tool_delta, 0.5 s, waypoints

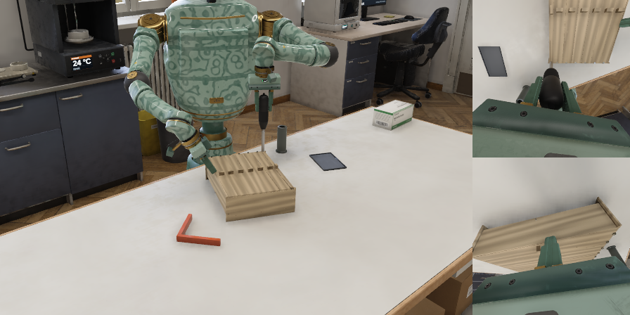R -84 734 1532, 49 86 13, -26 1 97, 0. L 97 573 1707, 0 100 0, -100 0 -4, 35. Base. Camera 834, 0 41 91, 100 0 0

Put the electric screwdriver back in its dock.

R501501504499500500501 L500500505500500500465 B500500500
